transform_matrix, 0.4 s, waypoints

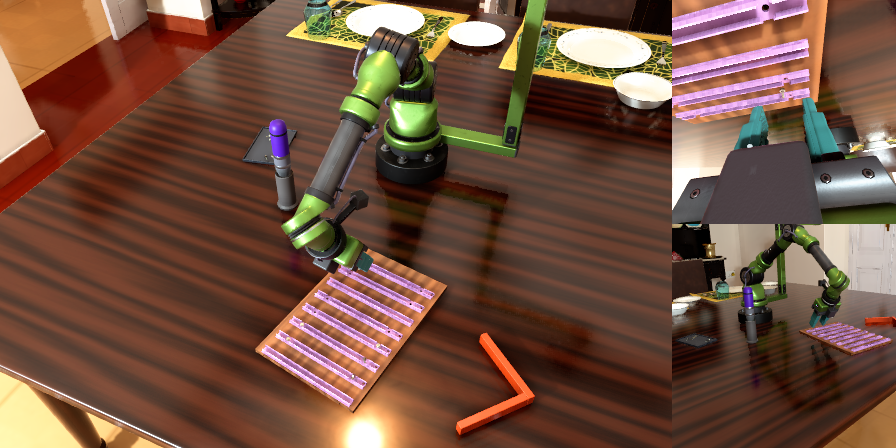R 387 19 51, -57 13 -81, -23 -97 1, 40. Camera 1064 321 819, -66 -33 -68, -41 91 -4
matrix: 0.792 -0.229 -0.566 0.387 -0.190 -0.973 0.128 0.019 -0.580 0.006 -0.814 0.051; gripper: 0.040

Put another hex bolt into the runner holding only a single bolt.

matrix: 0.800 -0.213 -0.561 0.386 -0.179 -0.977 0.116 0.020 -0.572 0.008 -0.820 0.045
